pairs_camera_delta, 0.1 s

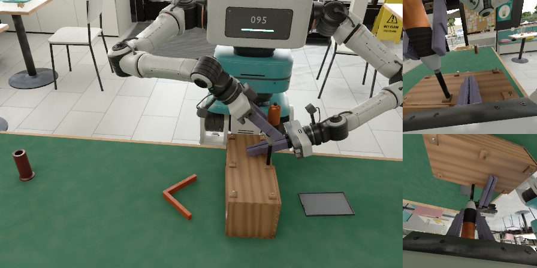R 197 -9 980, 72 54 45, -8 -57 82, 33. L 150 51 1087, -96 26 10, -7 -56 82, 2. Base. Camera 813, 1 -82 -57

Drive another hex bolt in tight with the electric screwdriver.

R: position x=-2 y=+9 z=+4 rotation rx=+0.0 ry=-0.4 rz=+0.8 grip=-10 | L: position x=+2 y=+9 z=+6 rotation rx=+0.5 ry=+0.8 rz=-1.2 grip=+4 | base forward=+0 left=+0 turn_left=+0.0
